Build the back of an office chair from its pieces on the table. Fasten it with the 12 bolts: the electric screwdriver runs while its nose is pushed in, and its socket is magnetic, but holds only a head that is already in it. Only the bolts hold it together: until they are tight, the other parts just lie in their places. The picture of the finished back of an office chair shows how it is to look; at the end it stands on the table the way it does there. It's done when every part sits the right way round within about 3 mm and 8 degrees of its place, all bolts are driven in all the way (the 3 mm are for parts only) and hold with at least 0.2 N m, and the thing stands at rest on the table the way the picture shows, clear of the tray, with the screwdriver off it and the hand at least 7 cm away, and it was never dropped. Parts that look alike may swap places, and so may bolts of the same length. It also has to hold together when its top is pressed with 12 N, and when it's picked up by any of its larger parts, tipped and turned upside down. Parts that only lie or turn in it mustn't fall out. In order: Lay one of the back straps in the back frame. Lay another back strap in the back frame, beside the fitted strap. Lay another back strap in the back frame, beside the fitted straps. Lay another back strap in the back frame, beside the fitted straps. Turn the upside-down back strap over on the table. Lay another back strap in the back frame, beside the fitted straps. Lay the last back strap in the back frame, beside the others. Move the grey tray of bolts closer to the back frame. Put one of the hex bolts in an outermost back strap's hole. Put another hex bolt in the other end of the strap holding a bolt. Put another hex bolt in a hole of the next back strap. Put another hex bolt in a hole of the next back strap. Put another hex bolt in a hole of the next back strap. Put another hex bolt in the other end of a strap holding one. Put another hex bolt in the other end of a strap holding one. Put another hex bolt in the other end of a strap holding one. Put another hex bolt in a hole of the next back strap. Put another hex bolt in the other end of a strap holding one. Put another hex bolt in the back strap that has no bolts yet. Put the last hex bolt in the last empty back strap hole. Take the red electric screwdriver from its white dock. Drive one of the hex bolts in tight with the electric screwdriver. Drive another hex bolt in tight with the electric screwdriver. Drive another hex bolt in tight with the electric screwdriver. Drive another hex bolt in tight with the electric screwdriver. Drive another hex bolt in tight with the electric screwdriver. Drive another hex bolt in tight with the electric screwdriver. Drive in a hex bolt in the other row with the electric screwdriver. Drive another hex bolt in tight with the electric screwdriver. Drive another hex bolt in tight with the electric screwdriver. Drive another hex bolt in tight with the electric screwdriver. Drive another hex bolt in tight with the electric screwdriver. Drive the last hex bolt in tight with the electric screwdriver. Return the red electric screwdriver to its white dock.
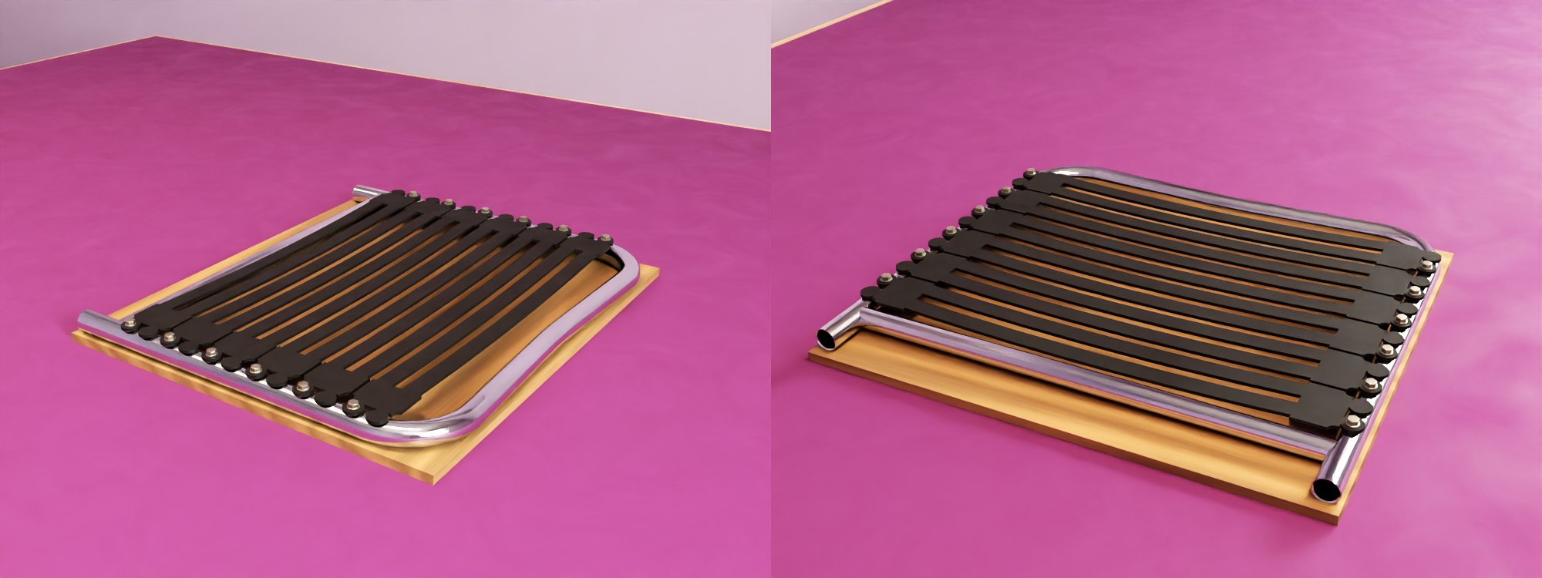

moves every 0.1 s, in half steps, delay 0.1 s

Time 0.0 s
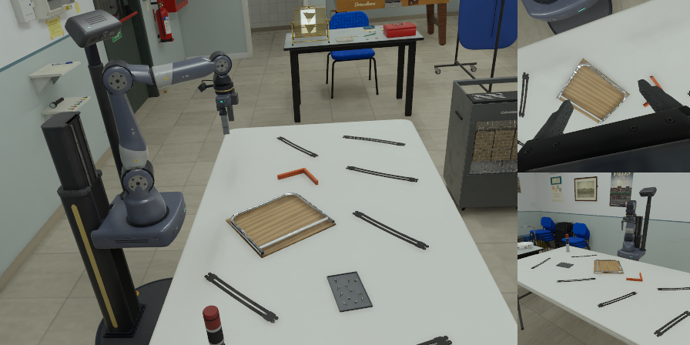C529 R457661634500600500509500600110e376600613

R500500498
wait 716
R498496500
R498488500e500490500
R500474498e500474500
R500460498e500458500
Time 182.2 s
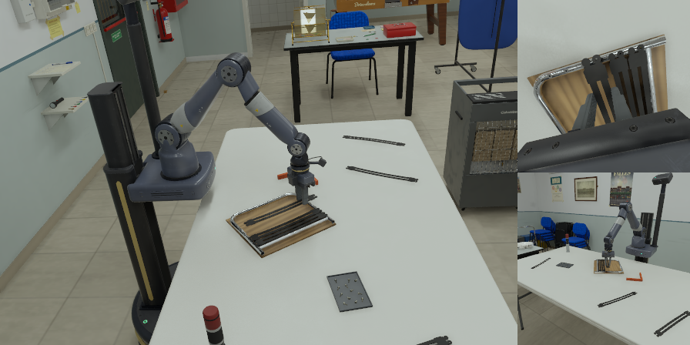C529 R518733612500600499550500413028e469607627

R490538492
R492532494
R496520496
R498512498
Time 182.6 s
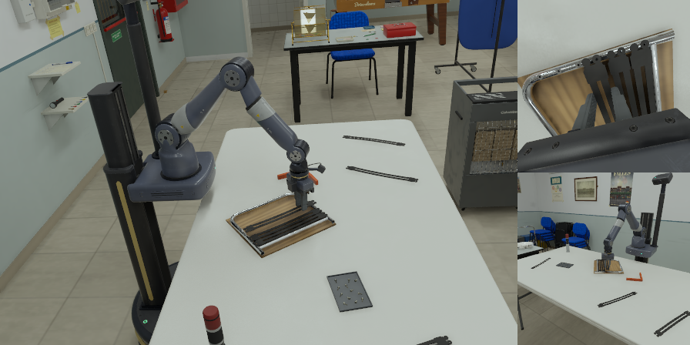C529 R517740610500600499550500413028e471611626

R500508498
R498506498
hold
R498500500
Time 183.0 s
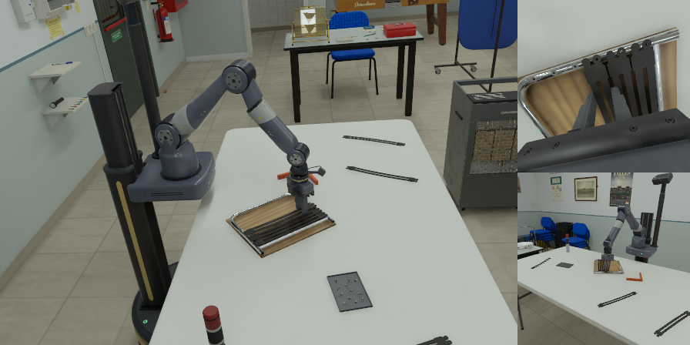C529 R517742610500600499550500413028e472613625

R498500498
hold
hold
hold
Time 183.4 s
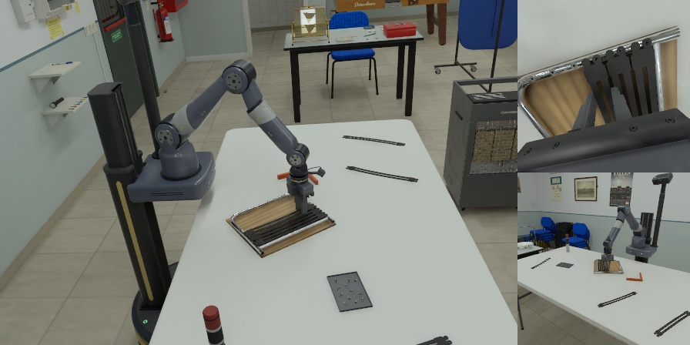C529 R517742610500600499550500413028e472613625

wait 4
R500498500500502502500
hold
hold
hold
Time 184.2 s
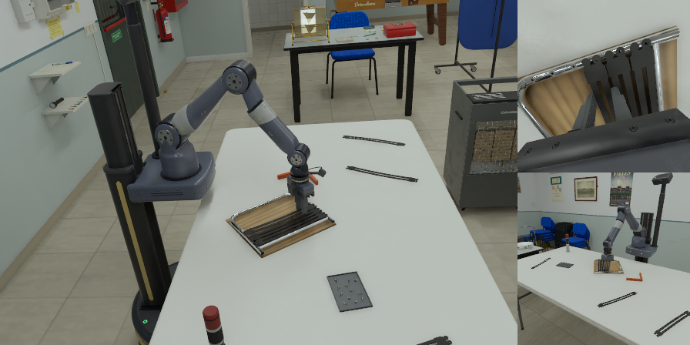C529 R517742610499600499549500413028e472613625

hold
hold
R498498500
hold
R498498500500500500514
R498498500500500500504
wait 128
R498494500
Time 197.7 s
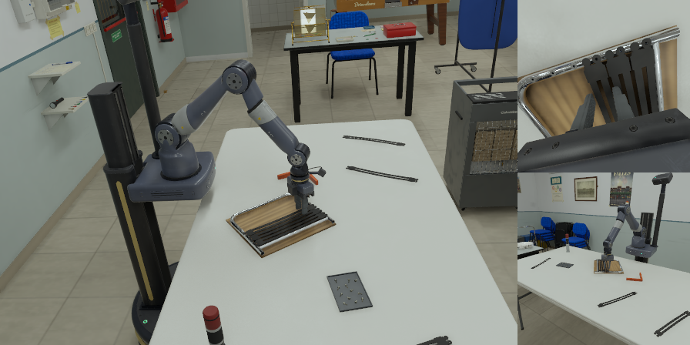C529 R517742610499600499549500413032e472613625

R500488502500498498513
R504480508500492498500
R513472517500482500500
R530470537500460500500
